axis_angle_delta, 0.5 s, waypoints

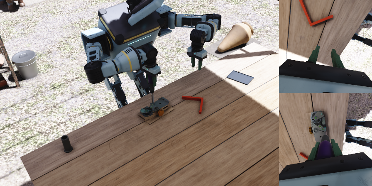R 435 -112 190, 0 0 -100, -99 -17 0, 36. L 472 198 182, 0 0 -100, -99 -16 0, 39. Base. Camera 1668 -934 1288, -68 40 -62, 56 82 -8

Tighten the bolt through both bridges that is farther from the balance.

right position: 0.0 0.0 -0.6; rotation: -0.71 0.70 -0.06 0.4; gripper: 2.7
left position: 0.0 0.0 0.0
